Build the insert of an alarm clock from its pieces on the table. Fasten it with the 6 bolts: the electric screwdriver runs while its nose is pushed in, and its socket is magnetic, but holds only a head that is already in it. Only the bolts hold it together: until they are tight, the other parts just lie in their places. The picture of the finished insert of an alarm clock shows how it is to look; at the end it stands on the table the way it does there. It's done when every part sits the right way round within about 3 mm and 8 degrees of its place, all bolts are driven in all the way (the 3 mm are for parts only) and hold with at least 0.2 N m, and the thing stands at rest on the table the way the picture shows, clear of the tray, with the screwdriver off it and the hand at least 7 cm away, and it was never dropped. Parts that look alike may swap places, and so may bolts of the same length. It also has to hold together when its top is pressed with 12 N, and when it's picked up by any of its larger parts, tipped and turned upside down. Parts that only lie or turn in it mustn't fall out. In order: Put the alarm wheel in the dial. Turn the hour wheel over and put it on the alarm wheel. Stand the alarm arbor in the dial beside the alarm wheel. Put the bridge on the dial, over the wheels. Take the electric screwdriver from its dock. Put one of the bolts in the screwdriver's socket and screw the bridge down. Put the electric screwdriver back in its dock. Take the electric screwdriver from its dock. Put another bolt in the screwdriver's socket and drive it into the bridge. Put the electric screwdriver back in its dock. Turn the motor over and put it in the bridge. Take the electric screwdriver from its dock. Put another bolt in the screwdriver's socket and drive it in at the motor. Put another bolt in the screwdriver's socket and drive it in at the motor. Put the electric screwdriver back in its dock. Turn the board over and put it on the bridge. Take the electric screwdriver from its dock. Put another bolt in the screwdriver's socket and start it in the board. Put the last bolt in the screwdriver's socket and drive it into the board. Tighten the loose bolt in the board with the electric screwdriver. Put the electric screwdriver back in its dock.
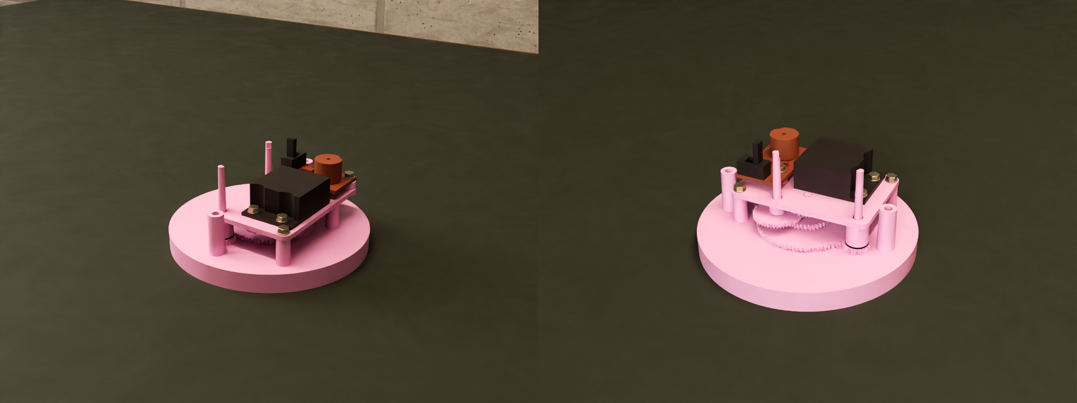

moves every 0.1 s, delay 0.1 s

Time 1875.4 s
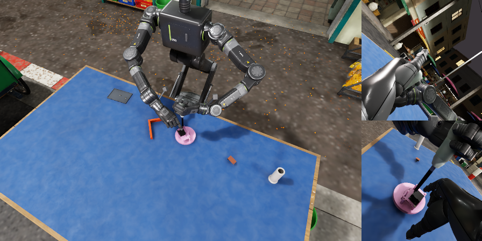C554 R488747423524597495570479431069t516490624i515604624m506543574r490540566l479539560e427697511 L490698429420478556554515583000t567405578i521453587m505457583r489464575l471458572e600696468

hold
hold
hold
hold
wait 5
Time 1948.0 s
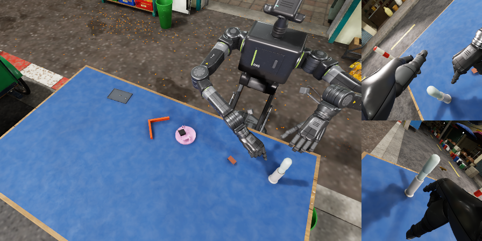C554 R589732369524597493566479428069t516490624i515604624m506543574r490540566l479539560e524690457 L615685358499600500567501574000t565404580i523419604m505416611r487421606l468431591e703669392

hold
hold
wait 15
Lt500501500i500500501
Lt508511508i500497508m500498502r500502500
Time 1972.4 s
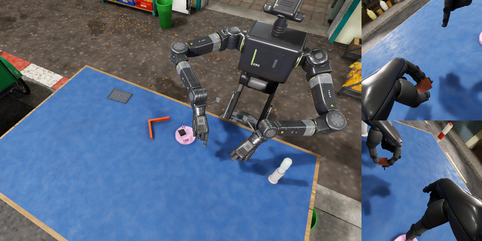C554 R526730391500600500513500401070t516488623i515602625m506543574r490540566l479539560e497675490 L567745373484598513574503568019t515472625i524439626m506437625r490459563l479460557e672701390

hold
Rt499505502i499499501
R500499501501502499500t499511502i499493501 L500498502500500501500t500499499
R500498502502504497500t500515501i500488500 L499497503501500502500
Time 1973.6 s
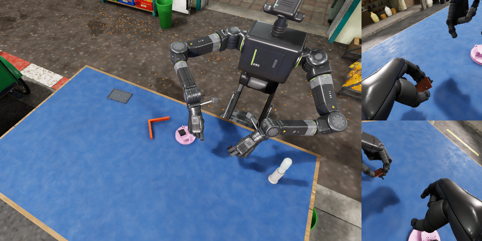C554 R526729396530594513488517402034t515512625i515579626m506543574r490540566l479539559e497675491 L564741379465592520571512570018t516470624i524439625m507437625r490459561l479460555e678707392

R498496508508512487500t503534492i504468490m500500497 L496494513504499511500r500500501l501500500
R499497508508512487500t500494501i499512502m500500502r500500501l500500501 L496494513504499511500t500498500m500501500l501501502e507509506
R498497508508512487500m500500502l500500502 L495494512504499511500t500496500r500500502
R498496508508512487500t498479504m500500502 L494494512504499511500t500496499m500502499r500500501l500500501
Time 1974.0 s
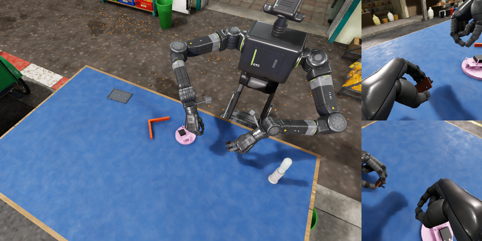C554 R526727399551585516476532408008t516530623i517563623m506543573r490540564l479539558e496676493 L561738384451584524567519572019t515471624i524439626m507437625r490459561l479460556e681711395

R498497509508512487500m500500501r500500501l500500501 L494493512504499512500t500497499
R499498509508511487500 L494493512504499512500m500502499
R500498509508511487500 L495494512504499511500t500498500m500501500
R500498509508512487500 L495495513504499511500r500500501
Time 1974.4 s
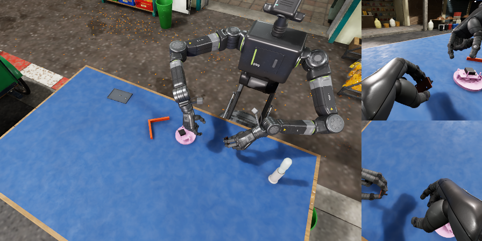C554 R526726402569571515469548418030t515515625i515578626m506543574r490540566l479539560e495678495 L558736389437573528562525574018t515471624i524439626m507437625r490459562l479460556e682718399

R499498509508512487500 L495494514504499511500
R499498510508512487500 L495494514504499511500
R499497509508512487500 L495493513504499511500l500500501
R500497509508512487500 L495494513504499512500i499500500
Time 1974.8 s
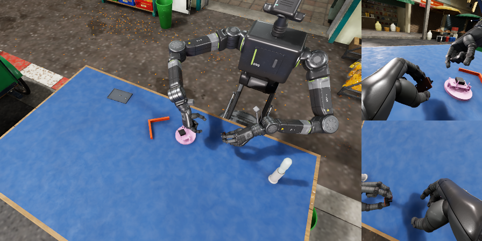C554 R525725406585553507466565432030t515515625i515578626m506543574r490540566l479539560e494680500 L555733395425559531556530577019t515471625i524439626m507437625r490459563l479460557e682726405

R501498509508512487500e497501510 L495494513504499512500t500498500r500500501
R501499509508512487500 L495495512504499511500
R501498509508512487500 L494495512504499511500l500500501
R500498510508512487500 L495495512504498511500t500499499i501500500
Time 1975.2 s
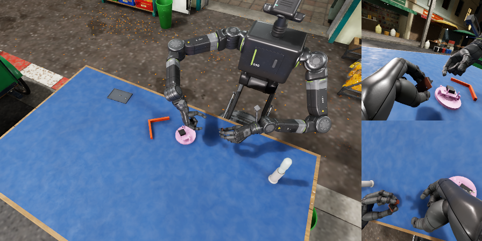C554 R526724409593538498468576444030t515515625i515578626m506543574r490540566l479539560e493681504 L552731400418546533551534579019t515471625i523439626m507437625r490459564l479460557e681735413

R501498510508512487500 L495495513504498511500m500501500
R502498509507511487500 L495494513504499512500r500501501
R507499506506509490500 L494495512504499511500
R512500502504506494500 L494496511504499510500t500498500
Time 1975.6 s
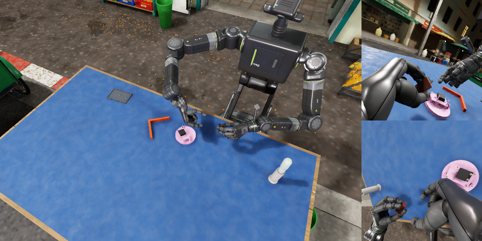C554 R526723412597520485475587458030t515515625i515578626m506543574r490540566l479539560e492682510 L550728405411530534543537582019t515472624i524439626m507437626r490460565l478460558e677743423

R520501498502503497500 L495496509503499508500t500497500i500501500
R526501496501501498500 L497497507502499507500m499502499r500500499
R526502496 L499497505502499505500
R520502497 L500498504502500503500t500498499m500501499
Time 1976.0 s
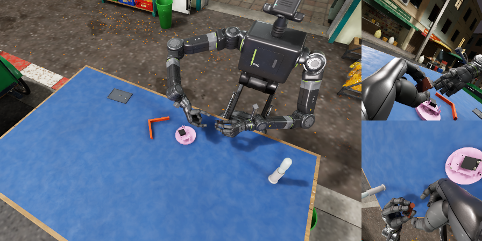C554 R534724411597516482478590461030t515515625i515578626m506543574r490540566l479539560e492683509 L547727408408519533538538584018t515471625i524439626m506437626r490460564l478460558e674747430

R512501498 L500497502501500502500
L501499501500500501500
hold
R501499501 Lt500497500m500502500
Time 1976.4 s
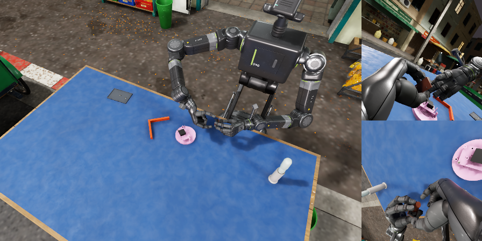C554 R538724410597516482478590461030t515515625i515578626m506543574r490540566l479539560e493684508 L547726409407516534537538585019t515471624i524439626m507437625r490460564l478460558e674748431

Lt500496499i499502499r500499499l500500499
Lt500495499r500499498
Lt500496499l501500498
Lt500497500
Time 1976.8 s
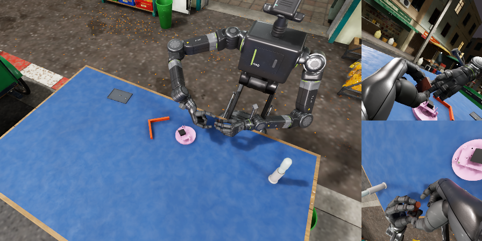C554 R538724410597516482478590461030t515515625i515578626m506543574r490540566l479539560e493684508 L547726409407516534537538585018t515471624i523440625m507437626r490459563l478460557e674748431

Lt500498500i501500500
Lr500500501l500500501
hold
hold
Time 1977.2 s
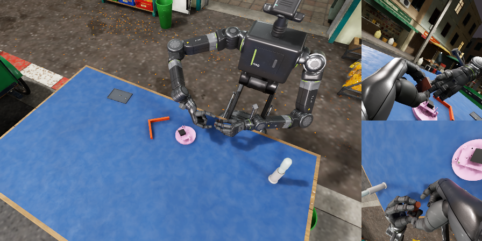C554 R538724410597516482478590461030t515515625i515578626m506543574r490540566l479539560e493684508 L547726409407516534537538585018t515471625i524439625m507437626r490459563l479460557e674748431

Lr500500501
hold
Ll500500501
Lt500498499
Lr500500501
hold
Lt500498500
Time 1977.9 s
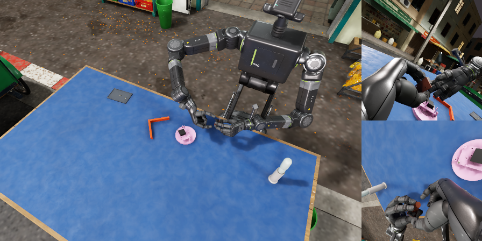C554 R538724410597516482478590461030t515515625i515578626m506543574r490540566l479539560e493684508 L547726409407516534537538585018t515471624i524439625m507437626r490459564l479460558e674748431

Lt500497500i499500500
Lt501496499r500500499l500500499
Lt501497499
hold
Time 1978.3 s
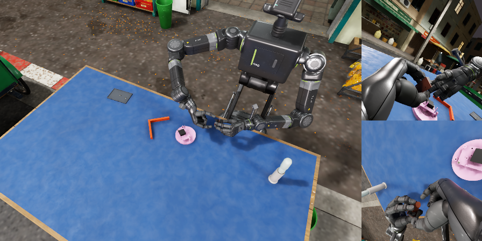C554 R538724410597516482478590461030t515515625i515578626m506543574r490540566l479539560e493684508 L547726409407516534537538585018t516471624i523439625m507437626r490459564l479460558e674748431

Lt500498500
Lt500497500i500501500m499502499
Lt500496500r500500499
Lt499497499
